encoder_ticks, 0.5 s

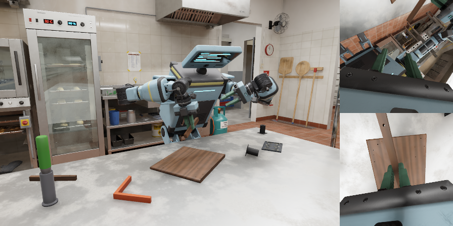R joints 117 68 -76 112 102 -88 -83, 469 -304 157, 1 26 -96, 79 59 17, 12. L joints 110 13 -62 79 130 -89 -124, 444 -59 264, -62 -61 -50, 5 -66 75, 42. Torso joints 340. Base. Camera 1321 -867 421, -87 46 -19, 47 88 -1
3379,2819,1180,3323,3211,1048,1106,12,3304,2199,1340,2945,3531,1035,637,42,340,0,0,2048

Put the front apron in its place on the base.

3386,2849,1113,3276,3083,985,1107,0,3305,2199,1340,2945,3531,1035,638,42,339,0,0,2048
